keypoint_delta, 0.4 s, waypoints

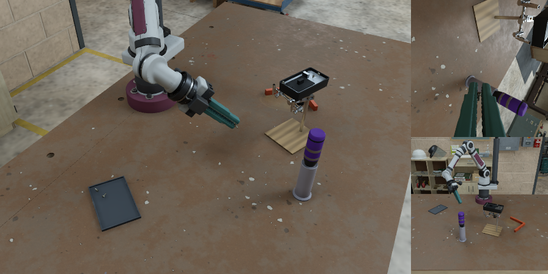R 68 584 729, 74 66 9, 65 -74 15, 5. Camera 767, 0 66 75, 100 -1 0

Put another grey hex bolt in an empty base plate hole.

R547490518530458535519465510
